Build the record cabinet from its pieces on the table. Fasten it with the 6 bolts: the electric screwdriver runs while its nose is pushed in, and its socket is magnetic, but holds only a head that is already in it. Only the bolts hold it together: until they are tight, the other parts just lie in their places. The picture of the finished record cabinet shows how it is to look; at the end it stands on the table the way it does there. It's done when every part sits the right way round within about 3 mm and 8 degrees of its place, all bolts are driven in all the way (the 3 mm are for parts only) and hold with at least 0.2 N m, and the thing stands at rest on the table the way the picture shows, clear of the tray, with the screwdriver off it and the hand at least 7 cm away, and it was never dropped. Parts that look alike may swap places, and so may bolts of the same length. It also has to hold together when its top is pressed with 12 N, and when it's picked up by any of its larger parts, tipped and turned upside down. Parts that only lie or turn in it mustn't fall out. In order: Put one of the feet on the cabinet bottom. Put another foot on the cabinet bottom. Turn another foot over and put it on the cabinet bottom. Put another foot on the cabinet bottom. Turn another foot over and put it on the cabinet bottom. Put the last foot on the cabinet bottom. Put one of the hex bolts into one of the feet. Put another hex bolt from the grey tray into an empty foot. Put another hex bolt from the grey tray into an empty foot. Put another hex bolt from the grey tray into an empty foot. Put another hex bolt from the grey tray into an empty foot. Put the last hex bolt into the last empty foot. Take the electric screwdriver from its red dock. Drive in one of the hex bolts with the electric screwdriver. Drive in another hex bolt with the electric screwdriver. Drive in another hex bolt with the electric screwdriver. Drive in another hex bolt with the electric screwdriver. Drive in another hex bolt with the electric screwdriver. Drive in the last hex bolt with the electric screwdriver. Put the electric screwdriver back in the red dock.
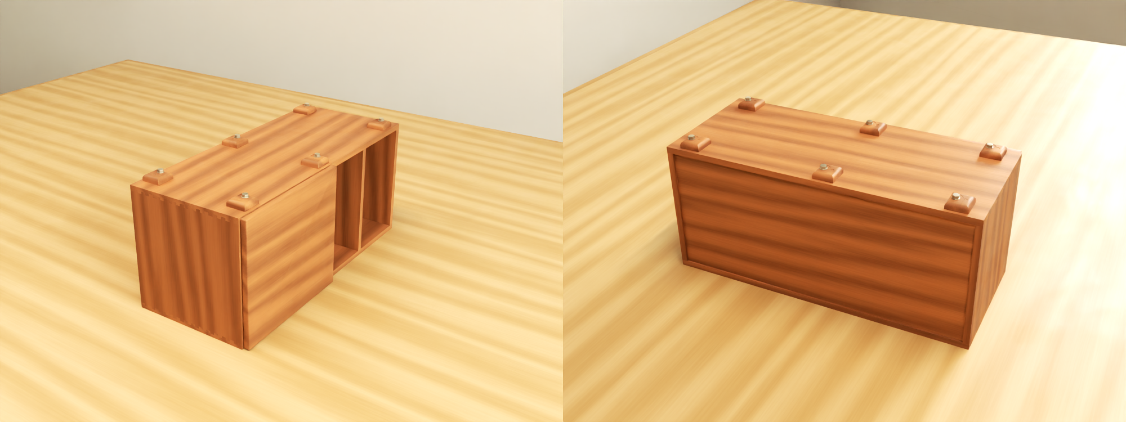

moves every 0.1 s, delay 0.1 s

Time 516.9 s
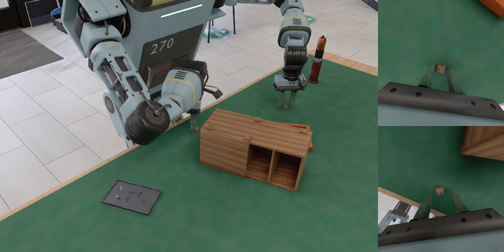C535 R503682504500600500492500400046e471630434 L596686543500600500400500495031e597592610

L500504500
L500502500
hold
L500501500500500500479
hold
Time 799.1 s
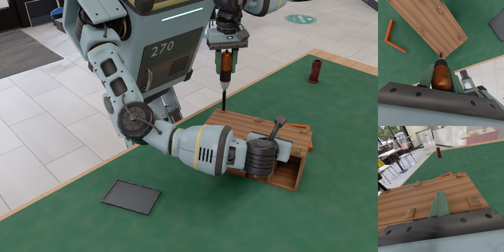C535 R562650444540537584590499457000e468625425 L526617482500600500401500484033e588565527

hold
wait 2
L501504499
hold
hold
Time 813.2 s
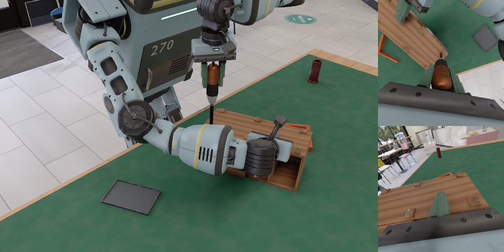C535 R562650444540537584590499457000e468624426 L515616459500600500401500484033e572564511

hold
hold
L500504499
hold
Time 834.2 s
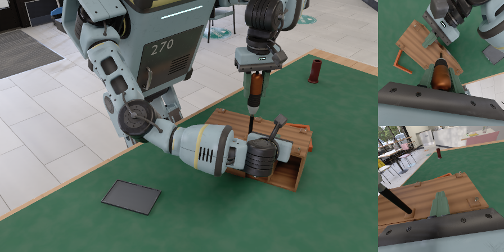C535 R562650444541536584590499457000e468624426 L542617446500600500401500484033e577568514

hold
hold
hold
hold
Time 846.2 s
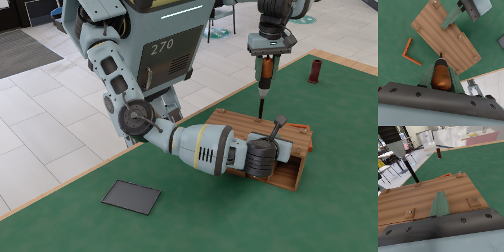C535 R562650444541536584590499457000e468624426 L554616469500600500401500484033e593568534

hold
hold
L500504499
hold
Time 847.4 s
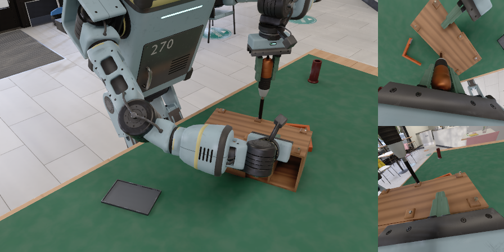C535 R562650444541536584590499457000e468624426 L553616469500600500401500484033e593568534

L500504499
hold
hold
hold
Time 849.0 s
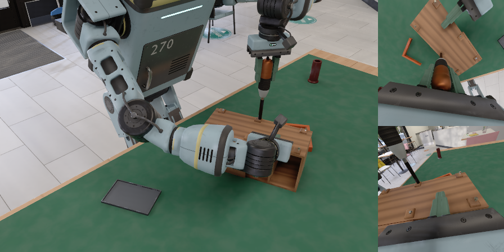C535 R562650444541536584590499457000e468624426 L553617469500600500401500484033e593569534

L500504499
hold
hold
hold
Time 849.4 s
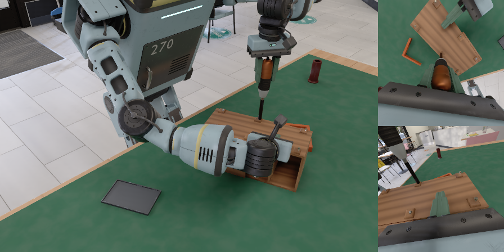C535 R562650444541536584590499457000e468624426 L553617469500600500401500483033e593569534

hold
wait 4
L501505500
hold
hold
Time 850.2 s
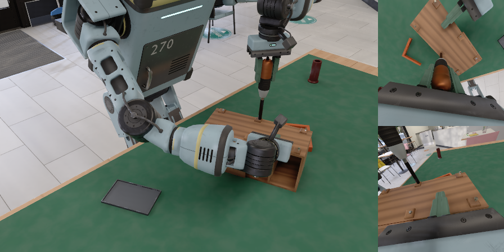C535 R562650444541536584590499457000e468624426 L553617469500600500401500484033e593569534

hold
hold
hold
hold
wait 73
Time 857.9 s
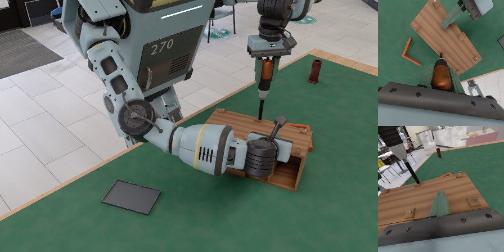C535 R562650444541536584590499457000e468624426 L554617469500600500401500484033e593569534

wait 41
L501502499
L501498499
L501489499
L501480499
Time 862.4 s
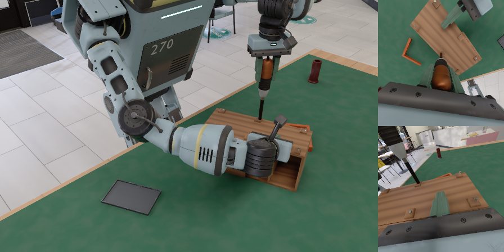C535 R562650444541536584590499457000e468624426 L554617469500600500401500484033e593569534

L506475487
L513480470e487489483
L519490458
L522499453
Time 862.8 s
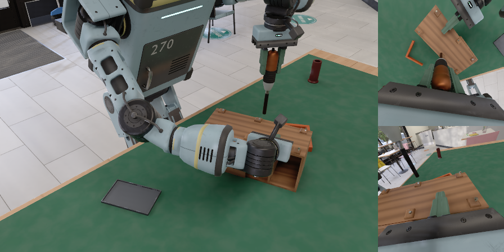C535 R562650444541536584590499457000e468624426 L556608463500600501401500485033e590565531

L522502453
L520499455
L518498459499501500500
L515501466
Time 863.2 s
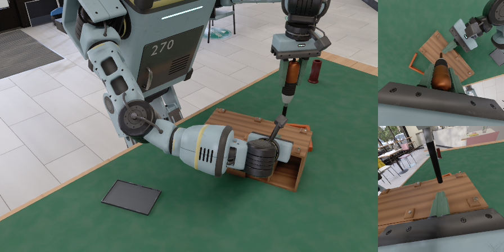C535 R562650444541536584590499457000e468624426 L565608443500600501401500484033e580566517

L514504470
L512507476
L507511486
L503513495
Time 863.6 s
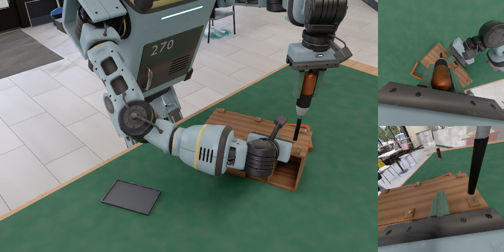C535 R562650444541536584590499457000e468624426 L571609430499600500401499485033e566567506

hold
hold
hold
L500500499
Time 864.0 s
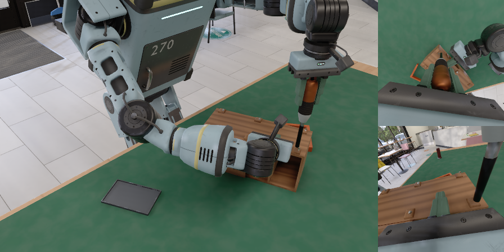C535 R562650444541536584590499457000e468624426 L572612429500600500401500485033e565569505

hold
hold
hold
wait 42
L502500501
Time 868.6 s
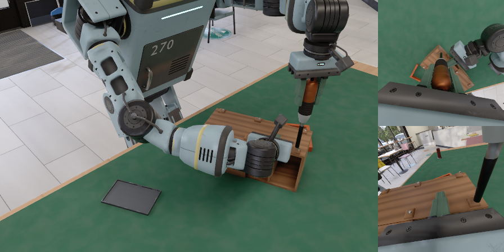C535 R562650444541536584590499457000e468624426 L572612429500600500401500485033e565569505

L504502503
L506503504
L506503504e507498505
L504502503
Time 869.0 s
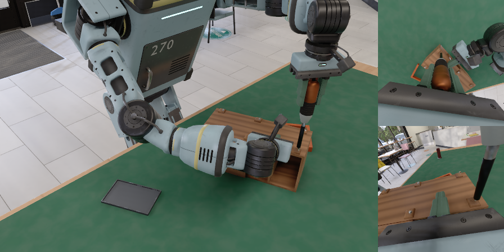C535 R562650444541536584590499457000e468624426 L574614430500600500401500485033e567569506

L502502501
L500503500
L500503500
L501502500
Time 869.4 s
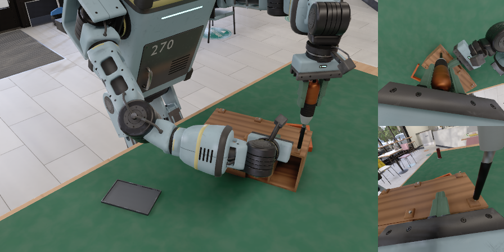C535 R562650444541536584590499457000e468624426 L574615431500600500401500485033e568569507

L501502499
L500502500
L500504500
L501505500
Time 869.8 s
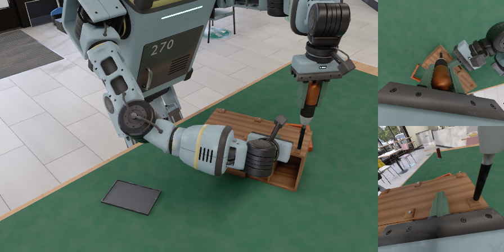C535 R562650444541536584590499457000e468624426 L574615431500600500401500485033e569570507

L501505499
hold
L500505500
hold
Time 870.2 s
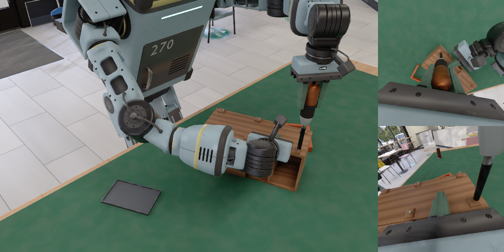C535 R562650444541536584590499457000e468624426 L574616431500600500401500485033e569570507

L501504500
hold
hold
hold
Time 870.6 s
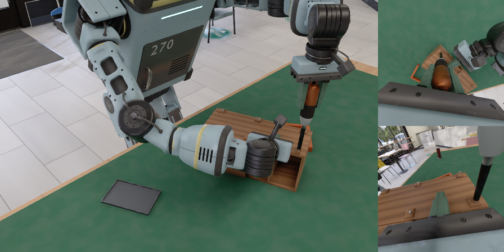C535 R562650444541536584590499457000e468624426 L574616431500600500401500485033e569570507

hold
hold
hold
L500505499
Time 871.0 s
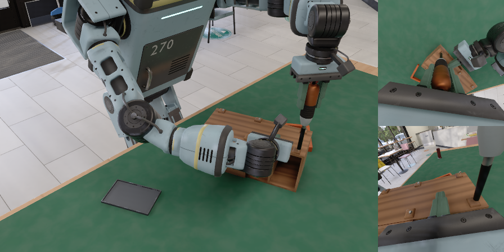C535 R562650444541536584590499457000e468624426 L574616431500600500401500485033e569570507

hold
hold
L501504500
hold
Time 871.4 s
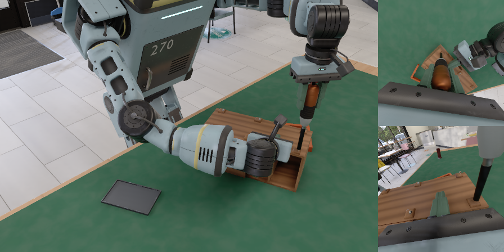C535 R562650444541536584590499457000e468624426 L574616431500600500401500485033e569570507

L501505500
L500505499
hold
hold
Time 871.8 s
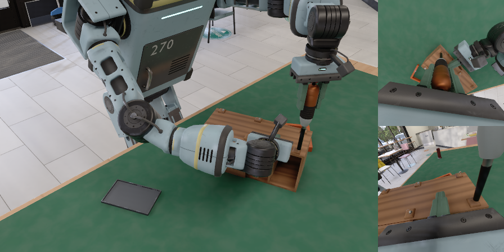C535 R562650444541536584590499457000e468624426 L574617431500600500401500485033e569570507

hold
hold
hold
hold
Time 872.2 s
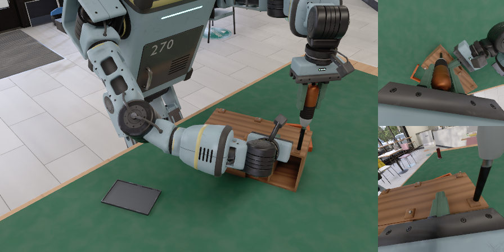C535 R562650444541536584590499457000e468624426 L574617431500600500401500485033e569570507

L501505500
hold
hold
hold
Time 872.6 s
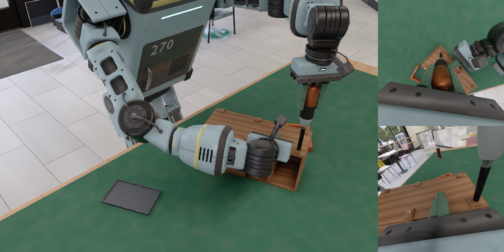C535 R562650444541536584590499457000e468624426 L574617431500600500401500485033e569571507

hold
hold
hold
hold
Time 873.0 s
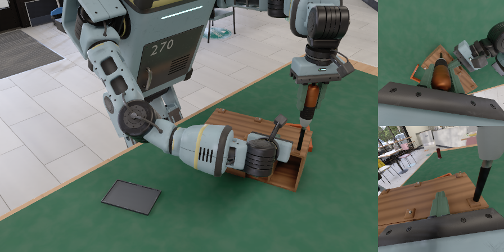C535 R562650444541536584590499457000e468624426 L574617431500600500401500485033e569571507

hold
L500505499
hold
hold
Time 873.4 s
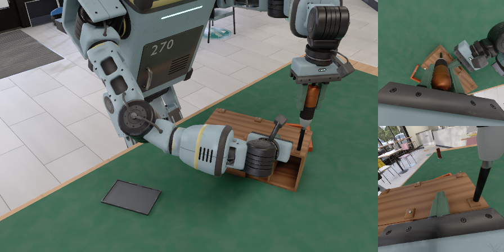C535 R562650444541536584590499457000e468624426 L574617431500600500401500485033e569571507

hold
hold
hold
L500505500
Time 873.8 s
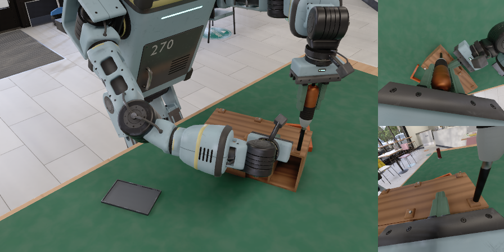C535 R562650444541536584590499457000e468624426 L574617431500600500401500485033e569571507

hold
hold
hold
hold
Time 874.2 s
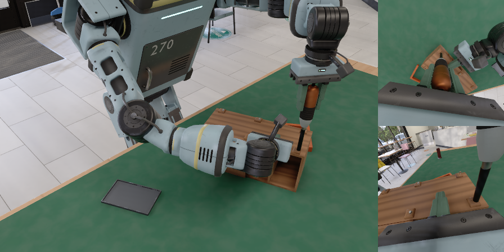C535 R562650444541536584590499457000e468624426 L574617431500600500401500484034e569571507

hold
hold
L501505499
hold
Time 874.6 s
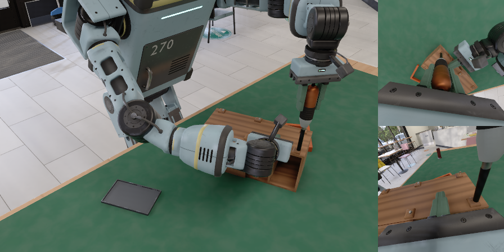C535 R562650444541536584590499457000e468624426 L574617431500600500401500485034e569571507

hold
hold
hold
L500505500
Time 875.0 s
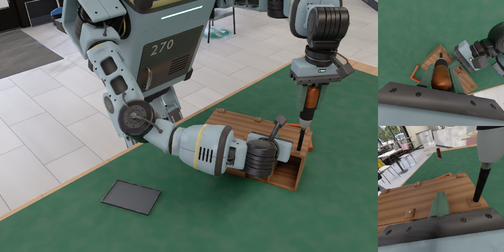C535 R562650444541536584590499457000e468624426 L574617431500600500401500485034e569571507

hold
hold
L501506500
hold
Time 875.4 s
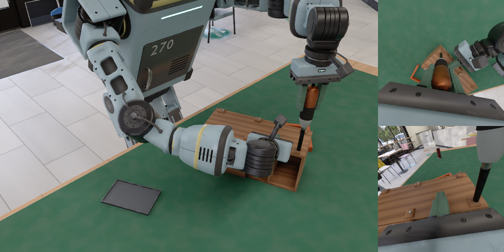C535 R562650444541536584590499457000e468624426 L574617431500600500401500485034e569571507

hold
R501501499500500500500 L501500499
hold
hold
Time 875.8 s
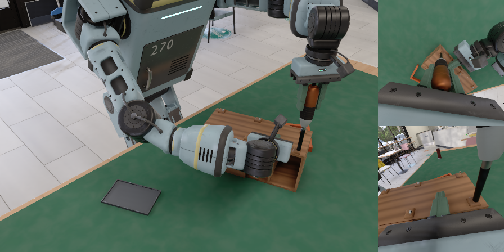C535 R562650444541536584590499457000e468624426 L574617431499600500401499485034e569571507

R500501500 L500503500
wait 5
R500502500
R500503500
R500504500
hold
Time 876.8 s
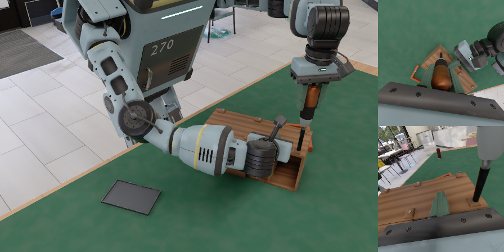C535 R562650444541536584590499457000e468624426 L574617431500600500401500485034e569571507

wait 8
L501502500
L501499500
L500494500
L500485500
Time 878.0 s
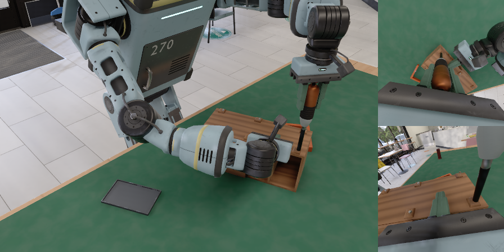C535 R562650444541535584590499457000e468624426 L574617431500600500401499485034e569571507

R500504500 L502475504
L510482518
L519494533500499500500
L524500541e544499541
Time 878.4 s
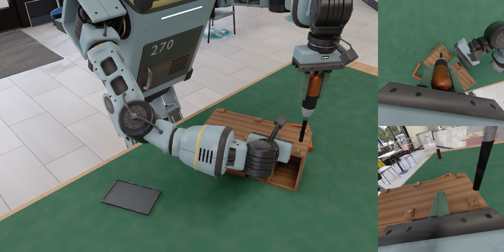C535 R562650444541535584590499457000e468624426 L576610434500600500401500486034e572567510

L523499541
L516502529
L508509515
L503509505
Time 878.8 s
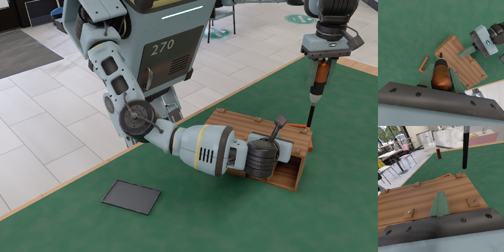C535 R562650444541535584590499457000e469624426 L585610450500600500401500484034e588567526

hold
hold
hold
hold
hold
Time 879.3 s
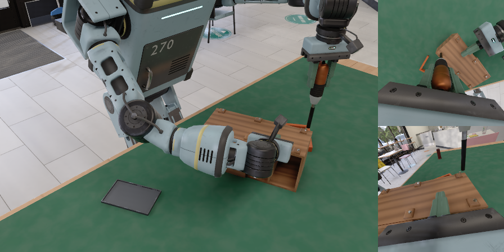C535 R562650444541535584590499457000e468624426 L585612451500600500401500485034e589569527

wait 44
L500500501
L500501503
L500502505
L500503506
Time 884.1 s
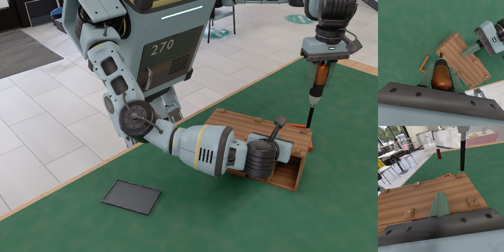C535 R562650444541535584590499457000e468624426 L585613452500600500401500485034e589569528

L499503506
L500503503
L500502500
L500502499
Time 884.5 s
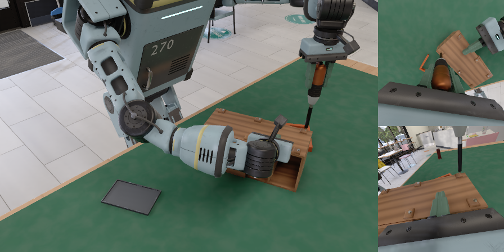C535 R562650444541535584590499457000e468624426 L585614454500600500401500484034e591570530

L500502499
L500502500
L500503500
L500504500
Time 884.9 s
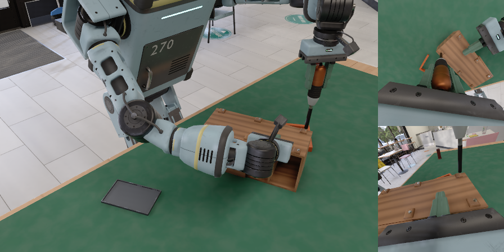C535 R562650444541535584590499457000e469624426 L585615454500600500401500485034e591570530

L500506500
L500506500
L501506499
hold
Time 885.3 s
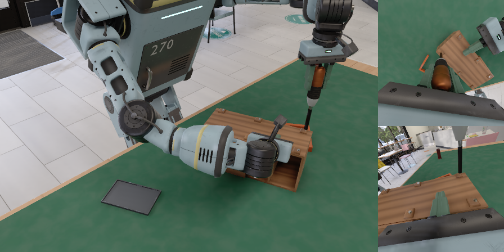C535 R562650444541535584590499457000e469624426 L585616454500600500401500485034e591571530

hold
L500504500
hold
hold
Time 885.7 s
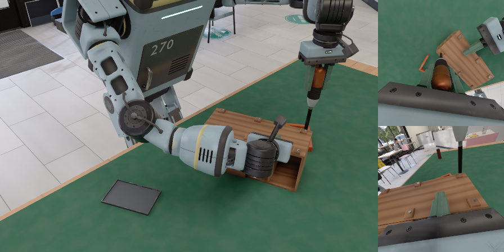C535 R562650444541535584590499457000e469624426 L585616454500600500401500485034e591571530

hold
hold
hold
hold
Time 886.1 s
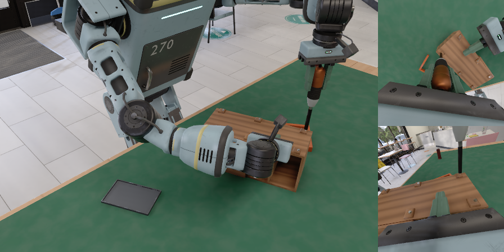C535 R562650444541535584590499457000e469624426 L585616454500600500401500485034e591571530

hold
L500505499
hold
hold
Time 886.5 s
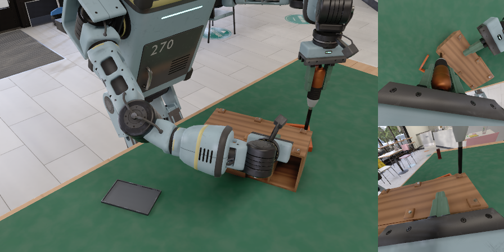C535 R562650444541535584590499457000e469624426 L585616454500600500401500484034e591571530

hold
L501504500
hold
hold
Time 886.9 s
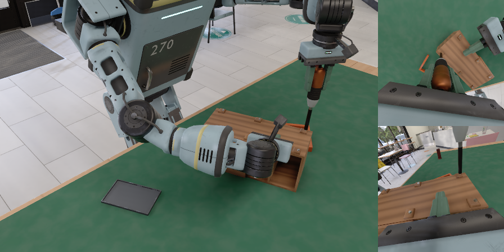C535 R562650444541535584590499457000e469624426 L585616454500600500401500485034e591571530

hold
L500505499
hold
hold
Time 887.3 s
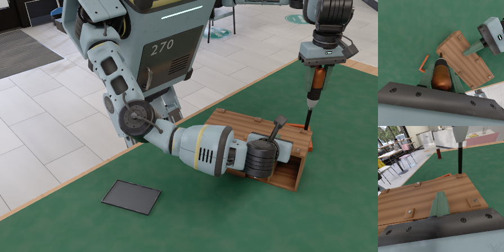C535 R562650444541535584590499457000e469624426 L585616454500600500401500485034e591571530

hold
hold
hold
hold
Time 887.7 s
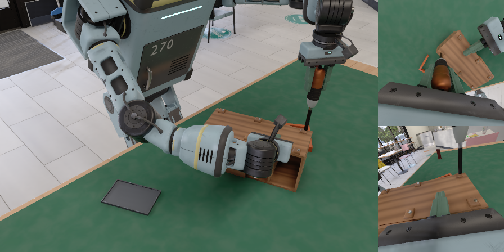C535 R562650444541535584590499457000e469624426 L585617454500600500401500484034e591571530

hold
hold
hold
L500505500
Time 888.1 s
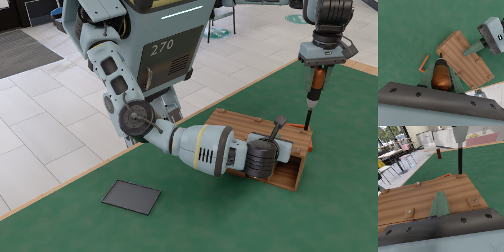C535 R562650444541535584590499457000e469624426 L585617454500600500401500485034e591571530

hold
hold
hold
hold
